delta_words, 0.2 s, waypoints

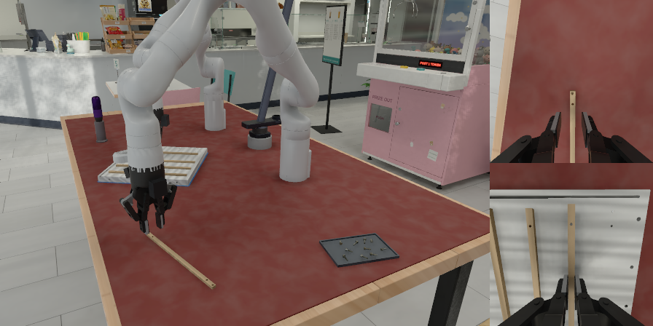R -323 433 1270, 0 100 0, 10 0 99, 8. L -214 435 743, 0 100 0, 74 0 68, 30. Camera 489, 0 36 93, 100 0 0

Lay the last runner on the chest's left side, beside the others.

R right 1 down 1 tipnear 1 close 8 L right 1 down 7 away 1 tipaway 0
